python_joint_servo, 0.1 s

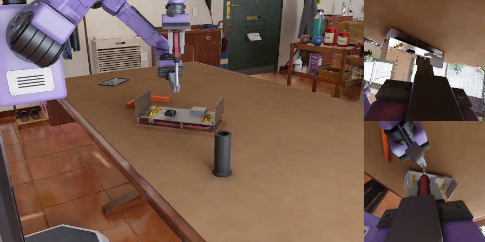R joints 139 2 39 77 -2 -86 1, 536 -38 988, -1 0 -100, 90 -45 0, 28. L joints 118 3 21 77 60 -65 75, 539 -22 847, -18 -79 -59, 98 -22 0, 1. Torso joints 657. Base. Camera -7 -1072 1155, 45 82 -35, 88 -48 -2
right.servo_j([2.424, 0.027, 0.684, 1.341, -0.037, -1.499, 0.022])
right.gripper.move(0.028)
left.servo_j([2.055, 0.051, 0.365, 1.347, 1.052, -1.139, 1.307])
left.gripper.move(0.001)
torso.move(0.657)
base.move(0.000, 0.000, 0.000)

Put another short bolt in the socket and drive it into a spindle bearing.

right.servo_j([2.402, 0.059, 0.728, 1.346, -0.086, -1.514, -0.131])
right.gripper.move(0.000)
left.servo_j([2.055, 0.052, 0.365, 1.347, 1.052, -1.139, 1.306])
left.gripper.move(0.000)
